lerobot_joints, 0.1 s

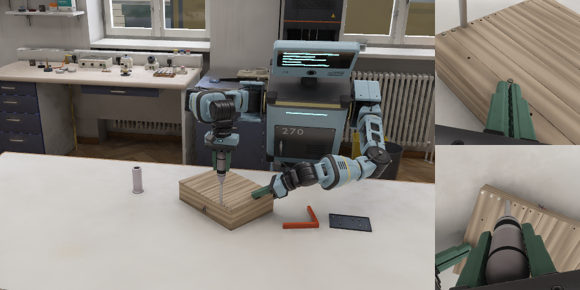R joints 136 38 -93 71 -82 99 38, 614 -292 989, 1 0 -100, -8 -100 0, 33. L joints 98 6 -74 70 -75 47 -50, 545 -175 857, -7 -86 -50, -100 8 0, 2. Torso joints 346. Base. Camera 2054 -69 1643, -92 -15 -37, -17 99 1
{"right_j1.pos": 135.5, "right_j2.pos": 38.2, "right_j3.pos": -93.3, "right_j4.pos": 71.4, "right_j5.pos": -81.5, "right_j6.pos": 98.6, "right_j7.pos": 38.0, "right_grip.pos": 30, "left_j1.pos": 97.9, "left_j2.pos": 5.8, "left_j3.pos": -73.9, "left_j4.pos": 70.5, "left_j5.pos": -75.1, "left_j6.pos": 47.4, "left_j7.pos": -50.0, "left_grip.pos": 2, "t1.pos": 346.2, "forward.pos": 0.0, "left.pos": 0.0, "turn_left.pos": 0.0}

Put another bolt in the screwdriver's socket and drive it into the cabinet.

{"right_j1.pos": 135.1, "right_j2.pos": 38.2, "right_j3.pos": -93.3, "right_j4.pos": 71.3, "right_j5.pos": -81.3, "right_j6.pos": 98.4, "right_j7.pos": 38.4, "right_grip.pos": 0, "left_j1.pos": 97.8, "left_j2.pos": 5.5, "left_j3.pos": -74.3, "left_j4.pos": 69.8, "left_j5.pos": -75.3, "left_j6.pos": 47.7, "left_j7.pos": -50.2, "left_grip.pos": 0, "t1.pos": 345.9, "forward.pos": 0.0, "left.pos": 0.0, "turn_left.pos": 0.0}
